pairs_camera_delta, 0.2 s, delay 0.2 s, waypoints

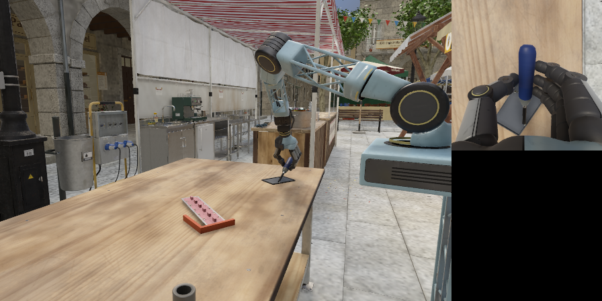R 339 70 1644, 19 86 48, 87 8 -49, 25, tips 0 -26 175, 30 22 178, 0 22 178, -30 22 178. Base. Camera 1177, 0 -99 -16

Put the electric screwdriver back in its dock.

position x=-9 y=+1 z=-9 rotation rx=+0.0 ry=+1.9 rz=+0.3 grip=-14 thumb thumb_x=+0 thumb_y=+25 thumb_z=-10 index index_x=+0 index_y=-14 index_z=-5 middle middle_x=+0 middle_y=-13 middle_z=-5 ring ring_x=+0 ring_y=-15 ring_z=-5 | base forward=+0 left=+0 turn_left=+0.0
